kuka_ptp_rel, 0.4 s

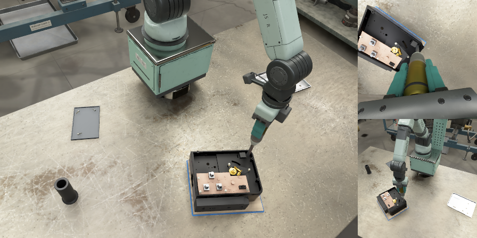R joints 1 32 5 109 -2 38 -11, 464 -6 221, 3 2 -100, -25 97 1, 33. Camera 662 -489 829, -46 40 -80, 57 82 8

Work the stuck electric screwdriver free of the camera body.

PTP_REL {A1 0.14, A2 0.62, A3 0.00, A4 -0.86, A5 -0.03, A6 0.86, A7 -0.28}
GRIP(23.4)
